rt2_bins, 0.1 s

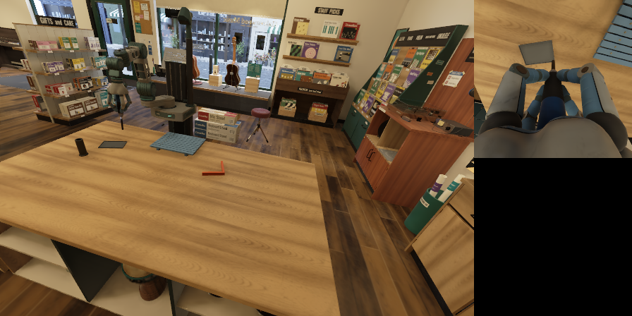R 566 -10 248, 10 -2 -100, 50 86 3, 25, tips 0 -23 156, 23 0 155, 0 22 156, -21 0 156. Base. Camera 1580 959 695, -84 -16 -51, -24 96 10

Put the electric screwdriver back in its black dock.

0 137 114 131 130 126 113 238 128 128 128 128 128 128 128 128 128 128 128 128 128 128 128
